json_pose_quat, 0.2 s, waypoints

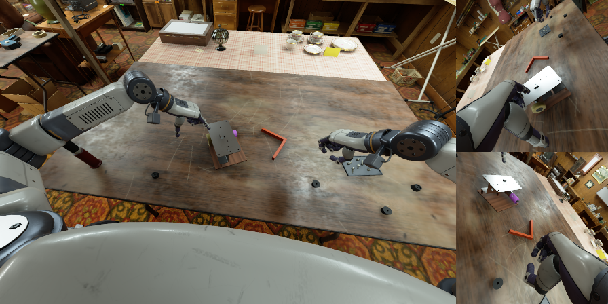R 451 -290 154, 0 0 -100, 77 64 0, 6, tips 18 32 106, 18 62 108, 6 43 74, -10 40 66, -21 39 59. L 487 193 167, 0 0 -100, -44 90 0, 71, tips 15 12 123, 15 -105 124, 6 -43 74, -10 -40 66, -22 -39 60. Base. Head 8 57. Camera 119 10 620, 54 8 -84, 14 -99 0
{"right": {"position": [0.451, -0.290, 0.154], "rotation": [0.002, 0.424, 0.905, -0.002], "gripper": 0.006, "thumb": [0.018, 0.032, 0.106], "index": [0.018, 0.062, 0.108], "middle": [0.006, 0.043, 0.074], "ring": [-0.010, 0.040, 0.066], "little": [-0.021, 0.039, 0.059]}, "left": {"position": [0.487, 0.193, 0.167], "rotation": [0.002, 0.228, -0.974, -0.002], "gripper": 0.071, "thumb": [0.015, 0.012, 0.123], "index": [0.015, -0.105, 0.124], "middle": [0.006, -0.043, 0.074], "ring": [-0.010, -0.040, 0.066], "little": [-0.022, -0.039, 0.060]}, "base": [0.000, 0.000, 0.000], "head": [0.141, 0.995]}

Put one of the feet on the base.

{"right": {"position": [0.452, -0.290, 0.154], "gripper": 0.011, "thumb": [0.018, 0.027, 0.112], "index": [0.016, 0.068, 0.116], "middle": [0.006, 0.043, 0.075]}, "left": {"gripper": 0.072, "thumb": [0.016, 0.012, 0.123], "index": [0.015, -0.106, 0.124]}}
